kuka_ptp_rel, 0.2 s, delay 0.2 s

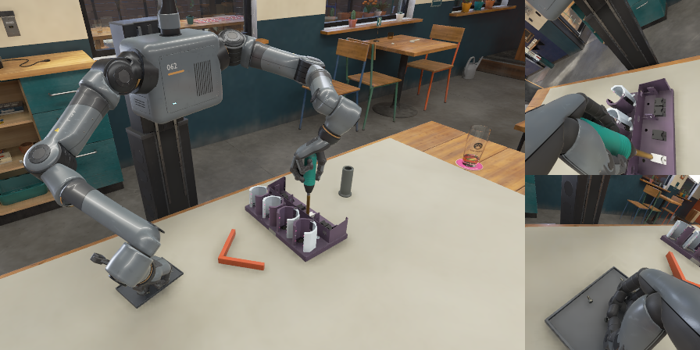R joints 10 59 -23 86 92 -94 -93, 380 -407 1, -22 -13 -97, -29 95 -6, 0, tips 17 39 107, 24 51 108, 6 44 71, -13 40 63. L joints 63 44 -58 88 106 -92 -98, 537 90 175, 14 -2 -99, 86 50 11, 28, tips 17 -25 123, 26 -70 125, 6 -69 124, -14 -43 56. Torso joints 680. Base. Camera 1042 -695 731, -57 64 -51, 75 66 -1

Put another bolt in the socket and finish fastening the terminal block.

R: PTP_REL {A1 -0.40, A2 0.56, A3 0.45, A4 0.92, A5 0.40, A6 -0.18, A7 0.43}
R: SET_middle({middle_x 0.0, middle_y 0.0, middle_z -1.6})
R: SET_ring({ring_x 0.0, ring_y 1.0, ring_z -0.6})
L: PTP_REL {A1 -0.12, A2 -0.02, A3 -0.05, A4 0.07, A5 -0.10, A6 0.13, A7 -0.01}
L: GRIP(12.4)
